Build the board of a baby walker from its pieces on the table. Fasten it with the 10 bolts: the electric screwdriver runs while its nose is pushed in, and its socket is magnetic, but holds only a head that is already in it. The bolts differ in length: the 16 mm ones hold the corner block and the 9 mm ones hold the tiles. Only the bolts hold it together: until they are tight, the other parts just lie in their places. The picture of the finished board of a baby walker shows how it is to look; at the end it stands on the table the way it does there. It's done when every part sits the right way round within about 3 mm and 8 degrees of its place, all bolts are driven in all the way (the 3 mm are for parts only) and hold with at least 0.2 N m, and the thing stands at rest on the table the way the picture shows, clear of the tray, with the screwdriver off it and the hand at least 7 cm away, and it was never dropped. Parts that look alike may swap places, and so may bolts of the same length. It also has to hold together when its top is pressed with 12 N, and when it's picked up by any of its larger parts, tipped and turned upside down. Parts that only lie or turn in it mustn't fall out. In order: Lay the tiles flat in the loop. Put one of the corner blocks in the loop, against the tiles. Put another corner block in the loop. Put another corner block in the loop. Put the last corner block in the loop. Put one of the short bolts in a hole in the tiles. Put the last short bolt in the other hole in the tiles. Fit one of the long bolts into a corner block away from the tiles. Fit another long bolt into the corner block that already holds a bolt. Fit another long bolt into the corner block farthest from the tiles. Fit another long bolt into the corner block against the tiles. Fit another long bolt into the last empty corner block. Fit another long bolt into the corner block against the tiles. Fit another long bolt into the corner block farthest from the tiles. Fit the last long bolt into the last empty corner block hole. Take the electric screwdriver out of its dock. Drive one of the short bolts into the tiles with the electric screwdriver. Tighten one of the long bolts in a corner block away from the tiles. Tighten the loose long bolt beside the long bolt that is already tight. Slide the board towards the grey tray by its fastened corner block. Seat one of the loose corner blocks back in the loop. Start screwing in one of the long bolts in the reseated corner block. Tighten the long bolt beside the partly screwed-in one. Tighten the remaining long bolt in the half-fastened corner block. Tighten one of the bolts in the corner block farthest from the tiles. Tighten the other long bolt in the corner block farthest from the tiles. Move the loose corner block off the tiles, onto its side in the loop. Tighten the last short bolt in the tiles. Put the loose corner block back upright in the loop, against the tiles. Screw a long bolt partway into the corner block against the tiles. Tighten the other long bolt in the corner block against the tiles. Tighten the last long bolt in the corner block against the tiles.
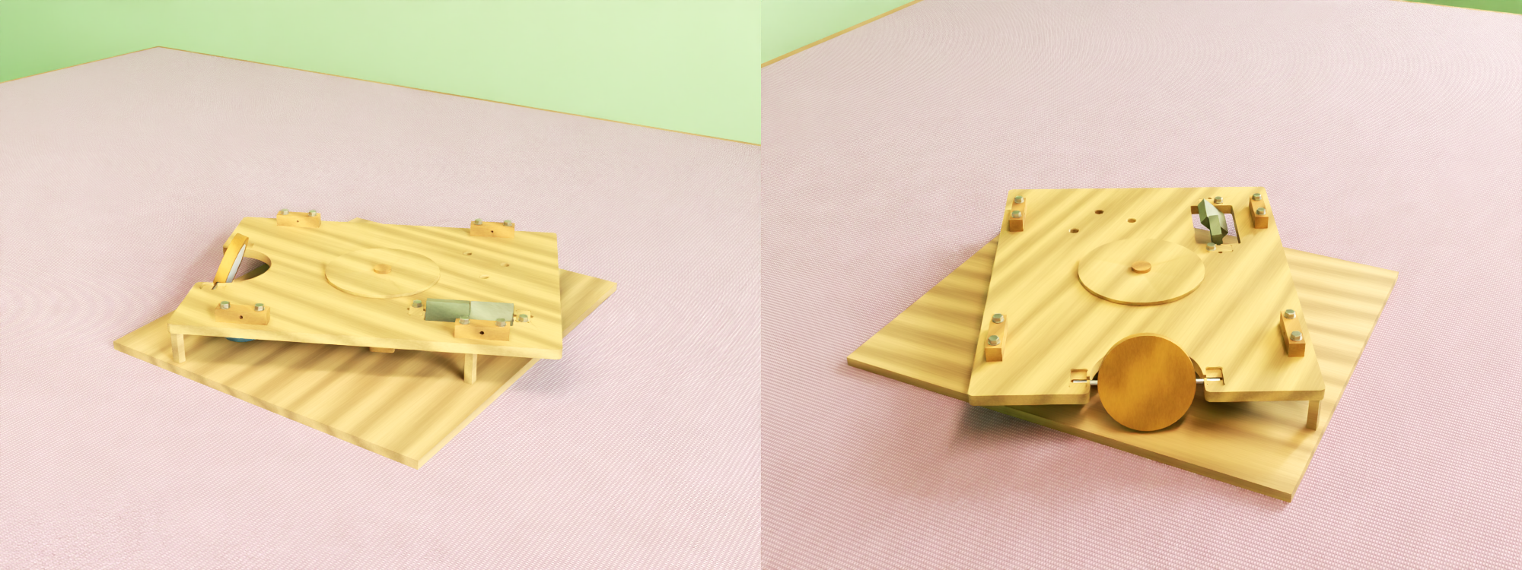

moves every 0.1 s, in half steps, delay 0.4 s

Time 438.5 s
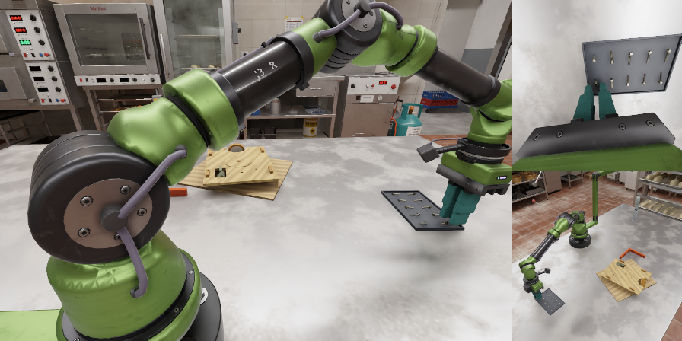C526 R593579345500600500490500599013e521497331

R500500500
hold
hold
hold
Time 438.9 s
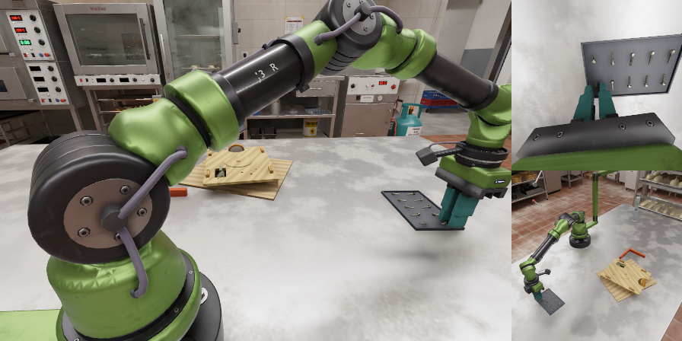C526 R593580345500600500490500599014e521498331

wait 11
R500500500500500500495
hold
R500500500500500500495
hold
R500500500500500500497
hold
hold
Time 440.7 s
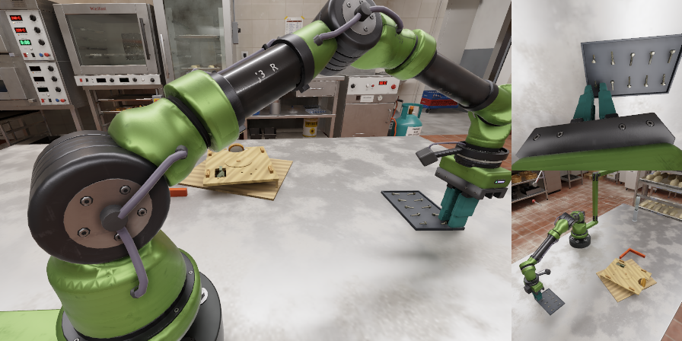C526 R593580345500600500490500599013e521498331

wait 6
R500496500
R500492500500502500500
R499488501500506500500
R499488501500512500500
R499490501500520500500
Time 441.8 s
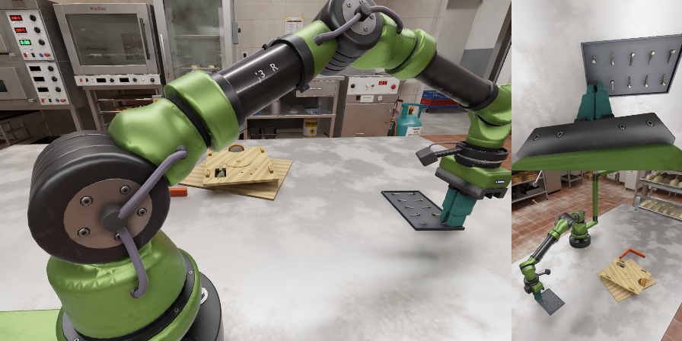C526 R593580345500600500490500599006e521498331

R499492501500528500500
R497496500500532500500
R497500500500536500500
R497502500500538500500
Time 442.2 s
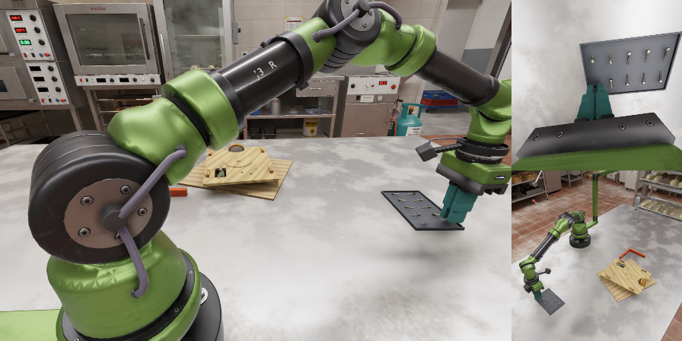C526 R593578345500600500494500600006e520497331

R496502502500538500500
R497500500500536500500
R497500500500536500500
R497500500500538500500
